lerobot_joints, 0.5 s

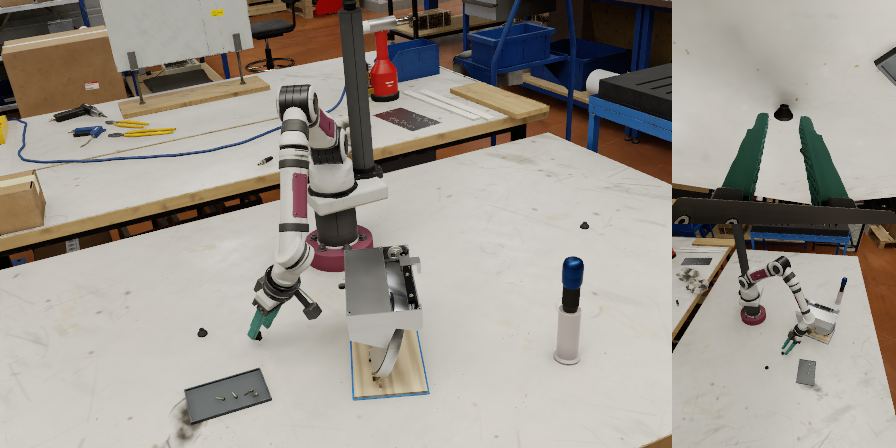R joints 30 49 99 -51 63 129, 252 -274 35, -46 -27 -85, 50 -86 0, 32. Camera 1382 -471 818, -85 29 -45, 37 92 -10
{"j1.pos": 30.1, "j2.pos": 49.1, "j3.pos": 99.1, "j4.pos": -51.4, "j5.pos": 63.5, "j6.pos": 128.6, "grip.pos": 40}

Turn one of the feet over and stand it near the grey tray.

{"j1.pos": 36.6, "j2.pos": 36.9, "j3.pos": 101.8, "j4.pos": -37.8, "j5.pos": 62.5, "j6.pos": 111.1, "grip.pos": 40}
